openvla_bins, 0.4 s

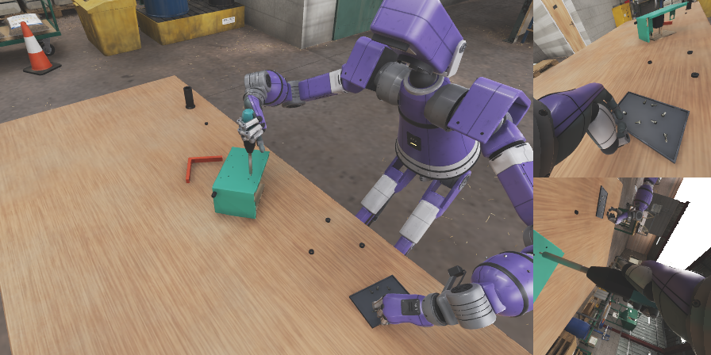R -86 -105 978, -69 67 -28, 68 46 -56, 0, tips 64 96 78, 21 40 88, 5 33 79, -11 25 61. L 308 336 867, 6 56 83, 99 10 -14, 0, tips 18 -36 106, 18 -59 108, 7 -43 74, -10 -40 66. Base. Camera 845, 0 -76 -65

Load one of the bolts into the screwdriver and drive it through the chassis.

122 134 127 133 128 128 0 128 128 128 128 128 128 128 128 128 128 128 128 128 128 128 128 128 128 2 128 128 128 128 128 128 128 128 128 128 128 128 128 128 128
